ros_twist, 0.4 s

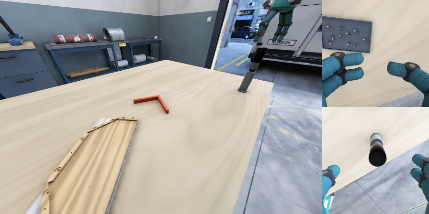R 221 -796 262, 0 0 -100, -50 -87 0, 107, tips 0 -63 146, 12 62 147, -12 62 147. L 380 310 150, 0 0 -100, -54 -84 0, 30, tips 0 24 130, 12 -23 131, -12 -23 131. Base. Head -46 36. Camera 169 -63 293, 56 -58 -59, -72 -70 0

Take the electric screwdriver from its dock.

right_twist: {linear: {x: 0.000, y: 0.000, z: 0.000}, angular: {x: 0.00, y: 0.00, z: 0.00}}
right_gripper: {position: 0.126}
right_thumb: {thumb_x: 0.000, thumb_y: -0.021, thumb_z: -0.003}
right_index: {index_x: 0.000, index_y: 0.017, index_z: -0.003}
right_middle: {middle_x: 0.000, middle_y: 0.019, middle_z: -0.003}
left_twist: {linear: {x: 0.000, y: 0.000, z: 0.000}, angular: {x: 0.00, y: 0.00, z: 0.00}}
left_gripper: {position: 0.030}
left_thumb: {thumb_x: 0.000, thumb_y: 0.000, thumb_z: 0.000}
left_index: {index_x: 0.000, index_y: 0.000, index_z: 0.000}
left_middle: {middle_x: 0.000, middle_y: 0.000, middle_z: 0.000}
cmd_vel: {linear: {x: 0.000, y: 0.000}, angular: {z: 0.000}}
head: {pan: 0.00, tilt: 0.00}
